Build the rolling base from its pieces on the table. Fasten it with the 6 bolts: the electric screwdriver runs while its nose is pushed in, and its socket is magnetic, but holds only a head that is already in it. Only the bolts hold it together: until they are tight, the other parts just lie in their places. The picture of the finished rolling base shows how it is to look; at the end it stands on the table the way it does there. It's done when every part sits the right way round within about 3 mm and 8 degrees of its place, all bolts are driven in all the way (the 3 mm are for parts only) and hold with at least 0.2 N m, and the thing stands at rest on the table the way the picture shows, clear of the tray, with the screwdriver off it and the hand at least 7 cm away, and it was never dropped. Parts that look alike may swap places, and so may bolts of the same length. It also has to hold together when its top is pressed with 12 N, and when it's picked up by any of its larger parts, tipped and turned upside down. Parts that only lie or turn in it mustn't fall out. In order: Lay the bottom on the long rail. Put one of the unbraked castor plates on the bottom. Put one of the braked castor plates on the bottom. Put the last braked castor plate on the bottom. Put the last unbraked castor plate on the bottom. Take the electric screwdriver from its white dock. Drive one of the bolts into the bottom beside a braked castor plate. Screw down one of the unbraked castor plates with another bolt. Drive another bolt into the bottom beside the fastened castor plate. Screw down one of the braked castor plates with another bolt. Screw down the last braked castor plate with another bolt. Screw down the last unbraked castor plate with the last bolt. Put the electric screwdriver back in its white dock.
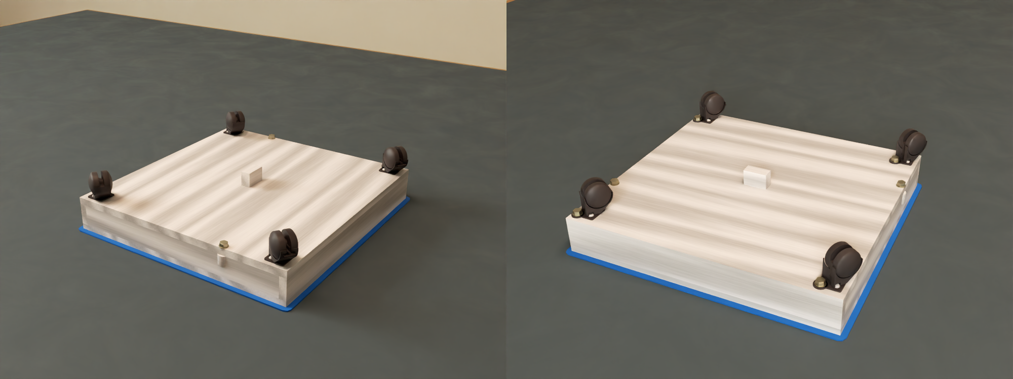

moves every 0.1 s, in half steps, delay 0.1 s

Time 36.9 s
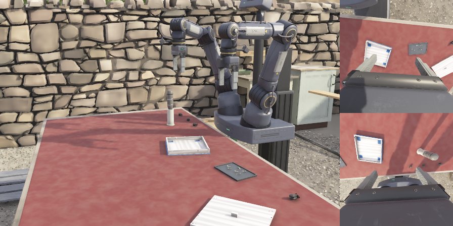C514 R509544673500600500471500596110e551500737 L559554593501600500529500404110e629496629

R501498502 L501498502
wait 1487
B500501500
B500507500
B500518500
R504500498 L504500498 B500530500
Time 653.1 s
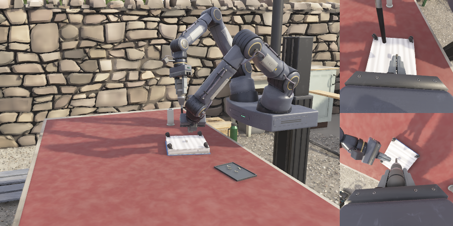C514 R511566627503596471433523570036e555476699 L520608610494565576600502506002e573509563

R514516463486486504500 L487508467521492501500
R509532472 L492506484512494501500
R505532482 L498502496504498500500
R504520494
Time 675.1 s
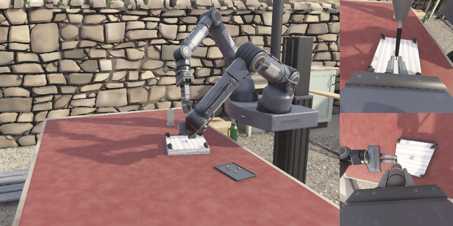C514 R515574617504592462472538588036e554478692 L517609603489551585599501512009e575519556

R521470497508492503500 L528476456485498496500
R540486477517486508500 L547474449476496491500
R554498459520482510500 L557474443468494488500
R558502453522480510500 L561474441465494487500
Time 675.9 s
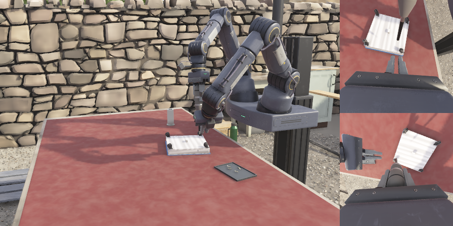C514 R532571605502599485451514586035e564478676 L535600581491579561598495520009e589494562

R544516466515484504500 L563516437464492490500
R526526484510492502500 L561526441464492490500
R511530495504496500500 L561538441463492491500
R503530501 L563548440461490492500
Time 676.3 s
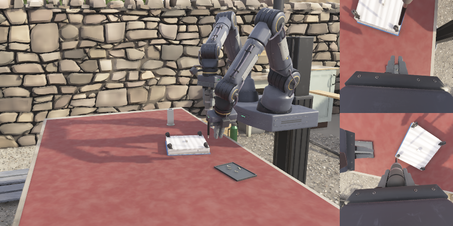C514 R541576598499600498441501581036e569483664 L548604567495592538596494527009e594487567

R499516503 L562552438464490493500
R501504502 L562554438464492495500
R501496502 L552554447469492495500
L540556462476494496500
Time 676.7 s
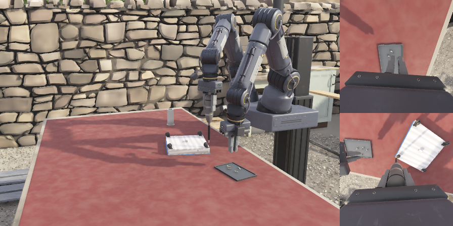C514 R541580597499600498441501581036e568485663 L561615553498599512594498535009e591487569

L521552479486498498500
L508544494
L503526501
L501508502
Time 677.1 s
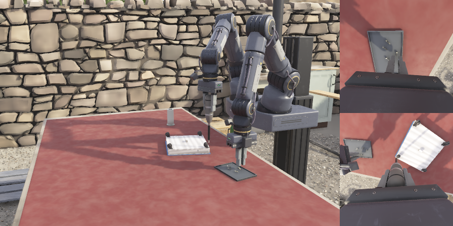C514 R541580597499600498441501581036e568485663 L567626548500600501593500537009e585493566

hold
hold
hold
hold
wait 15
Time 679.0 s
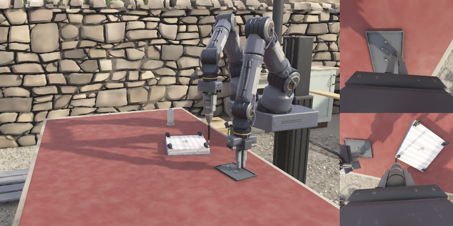C514 R541580597499600498441501581036e568485663 L567628548500600501593500537009e584494566

hold
hold
hold
hold
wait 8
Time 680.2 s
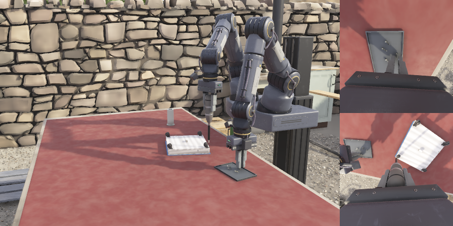C514 R541580597499600498441501581036e568485663 L567628548500600501593500537009e584494566

hold
hold
hold
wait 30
R502500504
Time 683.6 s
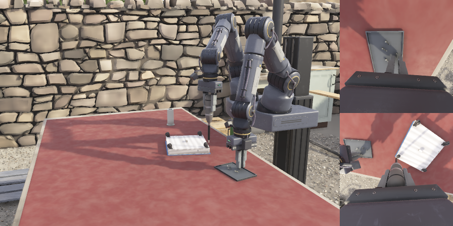C514 R541580597499600498441501581036e568485663 L567628548500600501593500537009e584494566

R503506507
R502512508
R502514508
R502512504
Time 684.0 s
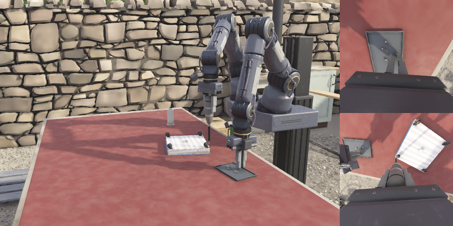C514 R541582598499600498441501581036e568485663 L567628548500600501593500537009e584494566

hold
hold
hold
hold
R502496504
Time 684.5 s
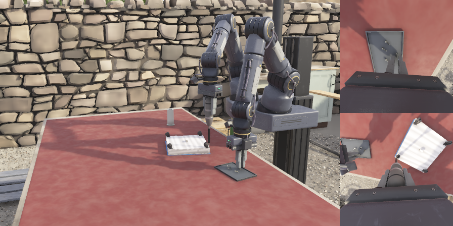C514 R541584598499600498441501581036e568486662 L567628548500600501593500537009e584494566

hold
hold
hold
hold
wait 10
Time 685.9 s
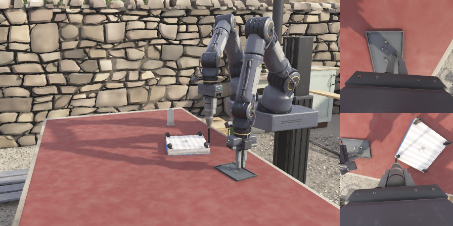C514 R541584598499600498441501581036e568486662 L567628548500600501593500537009e584494566

hold
hold
hold
hold
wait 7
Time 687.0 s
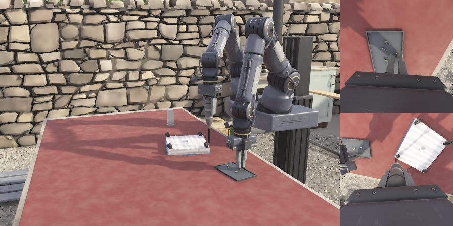C514 R541584598499600498441501581036e568486662 L567628548500600501593500537009e584494566

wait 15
R501498502
R501502502
R501504502
R501504502
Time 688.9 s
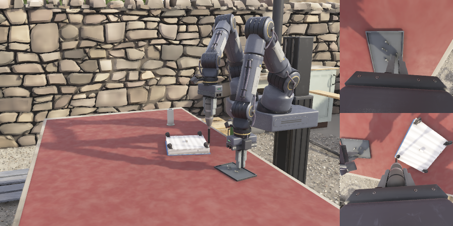C514 R541585598499600498441501581036e567486662 L567628548500600501593500537009e584494566

R501502502
R501500502
R502500504
R501500502
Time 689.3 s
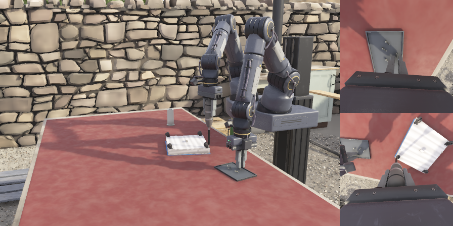C514 R541586598499600498441501581036e567487661 L567628548500600501593500537009e584494566

hold
hold
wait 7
R504498503
R504498505
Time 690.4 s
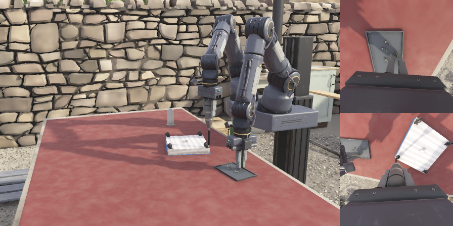C514 R541586598500600499441501581036e567487661 L567628548500600501593500537009e584494566

hold
R497498504
R496498502
R499500498
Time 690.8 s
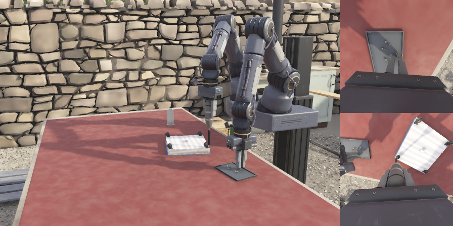C514 R541586598499600498441501581036e567487661 L567628548500600501593500537009e584494566

R503498496
R507498501
R505498506
R499496507
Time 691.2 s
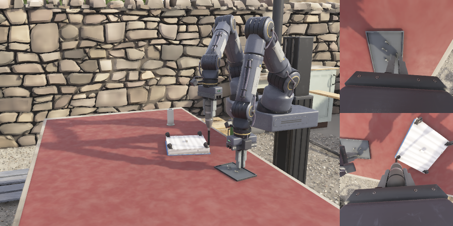C514 R541586598499600499441500581036e567487661 L566628548500600501593500537009e584494566

R495500503
R499498498
R503498496
R502498499
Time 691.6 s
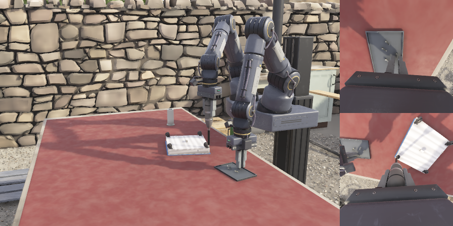C514 R541586598500600499441501581036e567487661 L567628548500600501593500537009e584494566

R499498503
hold
R499498503
hold
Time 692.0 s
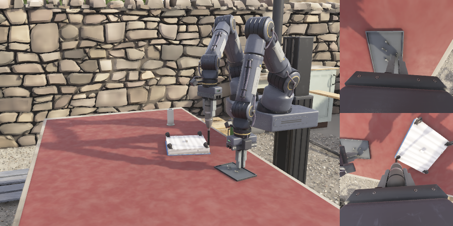C514 R541586598500600499441501581036e567487661 L567628548500600501593500537009e584494566

R498496501
R498498501
R498500501
R501500502
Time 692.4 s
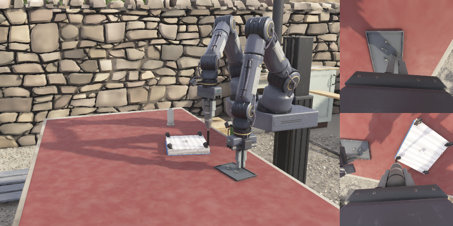C514 R540587597499600498441501581036e567488661 L567628548500600501593500537009e584494566

R501500502
R501500502
hold
R503498501
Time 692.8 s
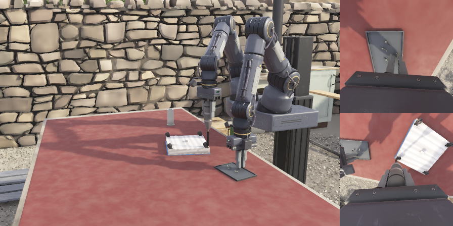C514 R540587597499600499441501581036e566488660 L567628548500600501593500537009e584494566

R504500500
R505500502
R504500505
R503500505
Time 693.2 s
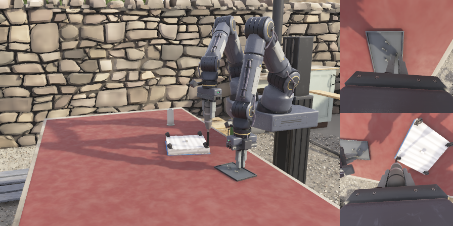C514 R540588597499600499441500581036e567488660 L567628548500600501593500537009e584494566

R500500504
R497498504
R496498502
R499498498
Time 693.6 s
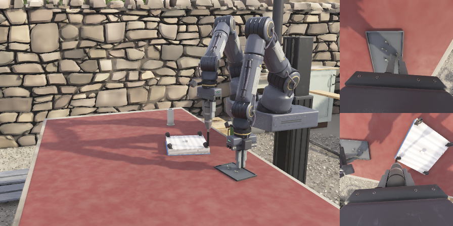C514 R540588598500600498441501581036e566488660 L567628548500600501593500537009e584494566

R504498498
R507500501
R508498503
R505498506
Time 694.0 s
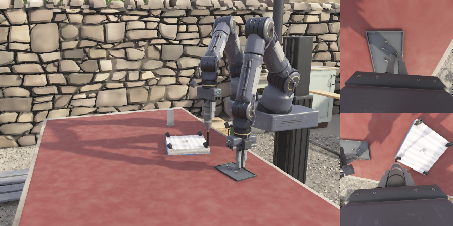C514 R540588597499600499441500581036e567488660 L567628548500600501593500537009e584494566

R501498506
R499496503
R498498501
hold
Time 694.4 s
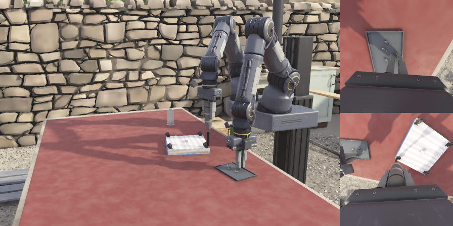C514 R540588598499600498441501581036e567488660 L566628548500600501593500537009e584494566

hold
hold
hold
Re488502503
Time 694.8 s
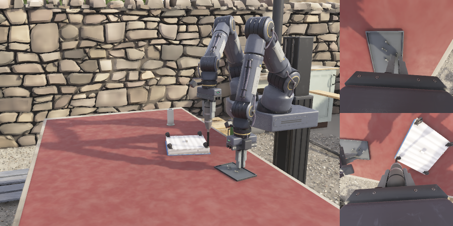C514 R540588598500600499441501581036e566488660 L567628548500600501593500537009e584494566

hold
hold
hold
hold
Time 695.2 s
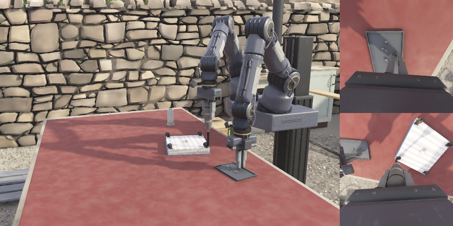C514 R540588598500600499441501581036e565488661 L566628548500600501593500537009e584494566

hold
hold
hold
hold
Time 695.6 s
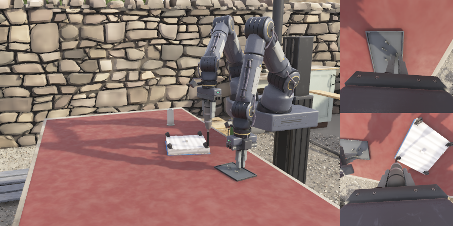C514 R540588598500600499441501581036e565488661 L567628548500600501593500537009e584494566

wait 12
R501500502
R501504502
R501506502
hold
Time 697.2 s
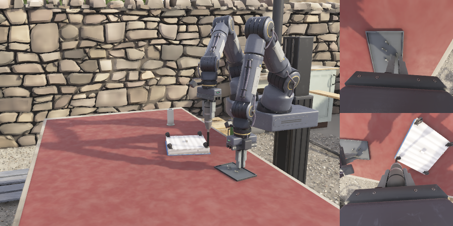C514 R540588597500600499441501581036e565488661 L567627548500600501593500537009e584494566

R501504502
hold
R501504502
hold
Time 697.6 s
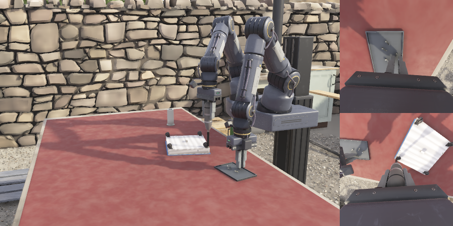C514 R540588597500600499441501581036e565489660 L567628548500600501593500537009e584494566

R501504502
hold
hold
R501504502
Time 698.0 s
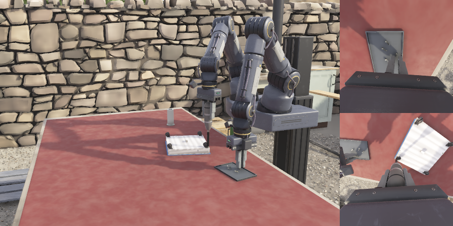C514 R540589597500600499441501581036e565489660 L567628548500600501593500537009e584494566

R501506502
hold
hold
hold
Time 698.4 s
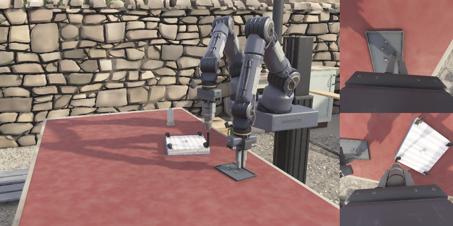C514 R540589597500600499441501581036e565489660 L567628548500600501593500537009e584494566

R501506502
hold
hold
hold
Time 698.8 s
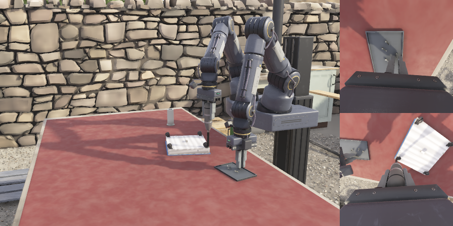C514 R540589597500600499441501581036e565489660 L567628548500600501593500537009e584494566

hold
R501506502
hold
hold
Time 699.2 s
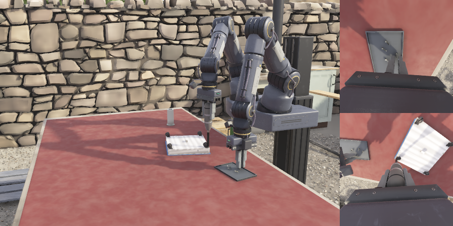C514 R540589597500600499441501581036e565489660 L567628548500600501593500537009e584494566

hold
hold
R501506502
hold
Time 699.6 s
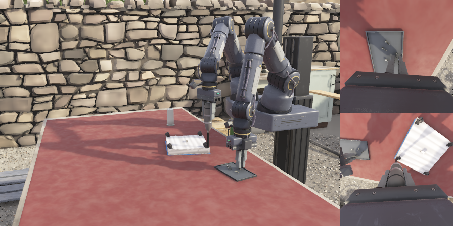C514 R540589597500600499441501581036e565489660 L567628548500600501593500537009e584494566

hold
hold
R501506502
hold
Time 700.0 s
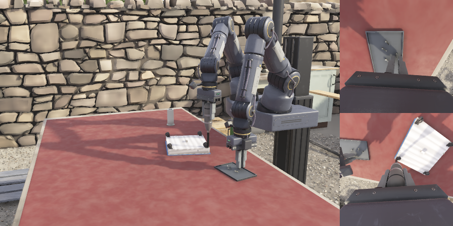C514 R540589597500600499441501581036e565489660 L567628548500600501593500537009e584494566

hold
hold
R501506502
hold
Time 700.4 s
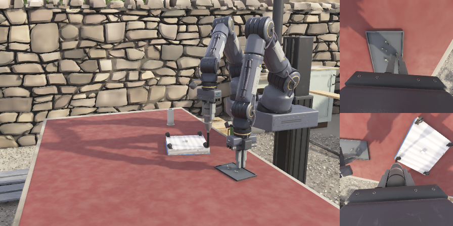C514 R540590597500600499441501581036e565489660 L567628548500600501593500537009e584494566

hold
hold
hold
R501506502
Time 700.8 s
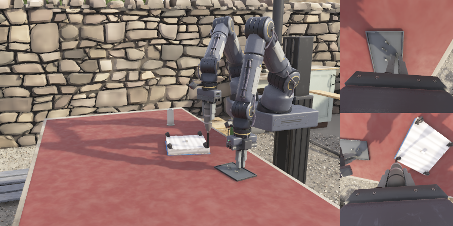C514 R540590597500600499441501581036e564489660 L567628548500600501593500537009e584494566

hold
hold
hold
R501506502
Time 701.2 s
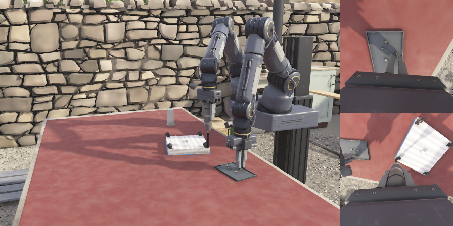C514 R540590597500600499441501581036e564489660 L567628548500600501593500537009e584494566

hold
hold
hold
R501506502
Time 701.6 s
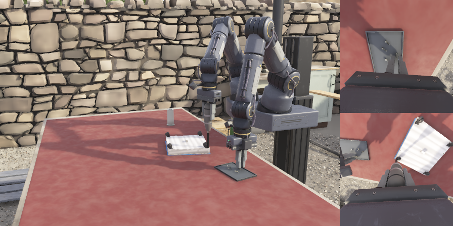C514 R540590597500600499441501581036e564489660 L567628548500600501593500537009e584494566

hold
hold
hold
R501506502
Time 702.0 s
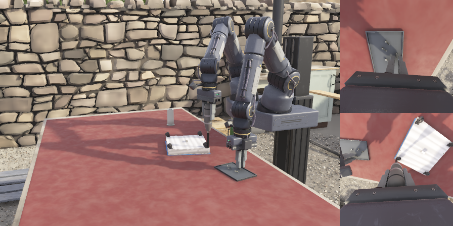C514 R540590597500600499441501580036e564489660 L567628548500600501593500537009e584494566

hold
hold
hold
hold
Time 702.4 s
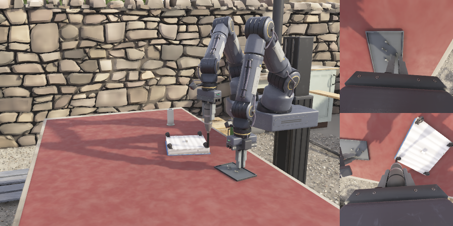C514 R540590597500600499441501581036e564489660 L567628548500600501593500537009e584494566

hold
hold
hold
hold
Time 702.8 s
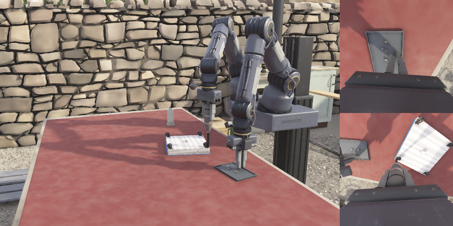C514 R540590597500600499441501581036e564490660 L567628548500600501593500537009e584494566

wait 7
L501500502500500500503
L501506502500500500503
L499512503500500500503
L499514503500500500503
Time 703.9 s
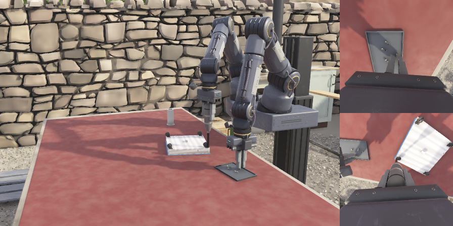C514 R540590597500600499441501581036e564490660 L567628548500600501593500537009e584495566

L501510502498500501496
L503506501498500501487
hold
hold
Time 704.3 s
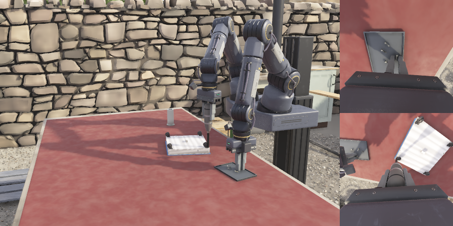C514 R540590597500600499441501581036e564490660 L567630548500600500593500537004e582496565

R501506502
hold
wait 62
L498492501
L496472502
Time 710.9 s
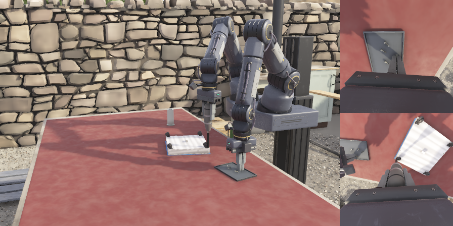C514 R540590597500600499441501581036e564490660 L566630548499600500593500537002e582496565

L481458502505502502500
L450460506514506502500
L418466505521506503500
L400470509526508503500
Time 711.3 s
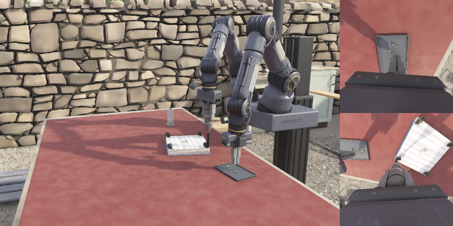C514 R540590597500600499441501581036e564489660 L559623548498600507594499535002e585493566

L395470511527508505500
L392468515527508505500e481540478
L394470523529508506500
L398472537532508507500
